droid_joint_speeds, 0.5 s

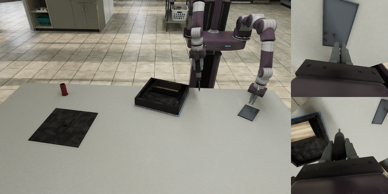R joints 5 2 52 90 19 32 0, 427 -180 260, 11 17 -98, 34 92 19, 34. L joints 1 71 4 77 5 32 138, 517 185 67, -6 -5 -100, -59 -80 8, 8. Torso joints 790. Base. Camera 1685 -453 877, -82 -5 -56, -6 100 0

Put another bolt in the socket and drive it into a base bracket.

[0.23, 0.14, -0.09, -0.06, -0.56, 0.14, -0.02, 0.74, -0.02, 0.14, -0.03, -0.16, -0.22, 0.08, 0.35, 0.91, 0.000, 0.000, 0.000, 0.000]
